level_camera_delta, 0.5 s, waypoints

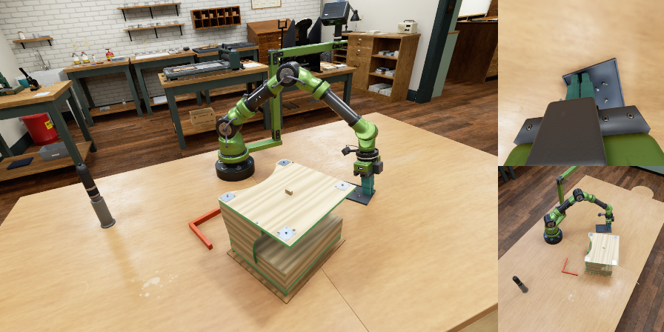R 372 572 754, 11 99 -12, -74 0 -67, 6. Camera 1350, -4 50 86, 100 9 0

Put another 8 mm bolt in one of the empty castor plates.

R459417432467557484494
